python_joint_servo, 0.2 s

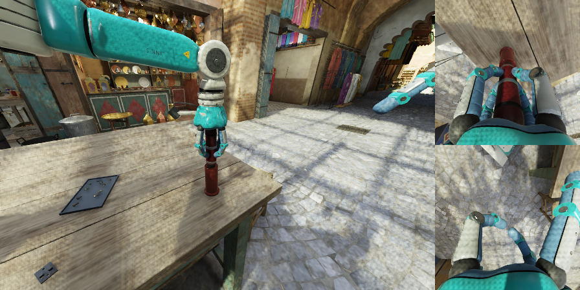R joints 67 70 -48 123 97 -101 73, 376 -272 279, 0 0 -100, 100 -9 0, 8, tips 0 -11 111, 96 0 109, 0 11 111, -96 0 108. L joints 83 27 -80 73 -94 81 120, 518 74 143, 2 2 -100, 54 84 3, 23, tips 0 18 123, 18 0 122, 0 -18 122, -19 0 123. Torso joints 461. Base. Head 7 25. Camera 168 12 327, 90 11 -42, 13 -99 0
right.servo_j([1.174, 1.219, -0.840, 2.146, 1.696, -1.761, 1.270])
right.gripper.move(0.008)
right.move_thumb(0.000, -0.011, 0.111)
right.move_index(0.096, 0.000, 0.109)
right.move_middle(0.000, 0.011, 0.111)
right.move_ring(-0.096, 0.000, 0.108)
left.servo_j([1.449, 0.464, -1.393, 1.276, -1.642, 1.414, 2.101])
left.gripper.move(0.023)
left.move_thumb(0.000, 0.018, 0.123)
left.move_index(0.018, 0.000, 0.122)
left.move_middle(0.000, -0.018, 0.122)
left.move_ring(-0.019, 0.000, 0.123)
torso.move(0.461)
base.move(0.000, 0.000, 0.000)
head.move(0.127, 0.436)

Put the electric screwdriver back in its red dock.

right.servo_j([1.173, 1.219, -0.841, 2.146, 1.695, -1.761, 1.270])
right.gripper.move(0.007)
right.move_index(0.097, 0.000, 0.109)
left.servo_j([1.449, 0.466, -1.392, 1.279, -1.639, 1.415, 2.102])
left.gripper.move(0.024)
left.move_thumb(0.000, 0.020, 0.123)
left.move_index(0.019, 0.000, 0.122)
left.move_middle(0.000, -0.019, 0.122)
left.move_ring(-0.020, 0.000, 0.123)
